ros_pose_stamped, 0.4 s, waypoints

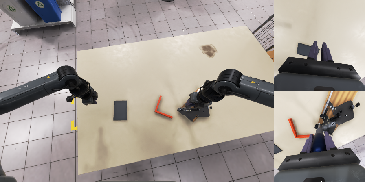R 391 -331 182, 1 -1 -100, -26 -97 0, 35. L 419 271 147, -1 0 -100, 99 17 0, 17. Base. Head 0 69. Camera 216 0 844, 36 0 -93, 0 -100 0
right_pose: {position: {x: 0.3905, y: -0.3310, z: 0.1817}, orientation: {x: 0.992, y: -0.129, z: 0.007, w: 0.003}}
right_gripper: {position: 0.0352}
left_pose: {position: {x: 0.4191, y: 0.2713, z: 0.1473}, orientation: {x: -0.644, y: -0.765, z: 0.000, w: 0.004}}
left_gripper: {position: 0.0167}
base: {forward: 0.0000, left: 0.0000, turn_left: 0.000}
head: {pan: 0.001, tilt: 1.201}

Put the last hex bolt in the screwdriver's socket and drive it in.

right_pose: {position: {x: 0.3895, y: -0.3310, z: 0.1777}, orientation: {x: 0.992, y: -0.129, z: 0.007, w: 0.003}}
right_gripper: {position: 0.0000}
left_pose: {position: {x: 0.4189, y: 0.2716, z: 0.1474}, orientation: {x: -0.644, y: -0.765, z: 0.000, w: 0.004}}
head: {pan: 0.002, tilt: 1.201}
